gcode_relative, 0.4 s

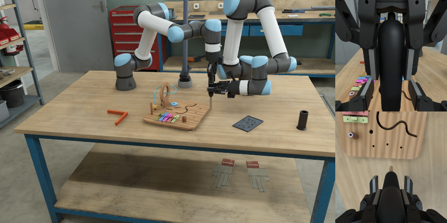R 440 218 232, 0 0 -100, -99 17 0, 30. L 440 219 181, -17 -98 -9, -99 17 1, 56. Camera 1915 318 796, -87 -21 -46, -21 98 -5

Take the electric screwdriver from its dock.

T1 G91 G1 X0.0 Y0.0 Z0.0 A0.0 B0.0 C0.0 S20.6
T2 G91 G1 X5.6 Y31.9 Z0.1 A0.3 B0.0 C0.0 S56.1
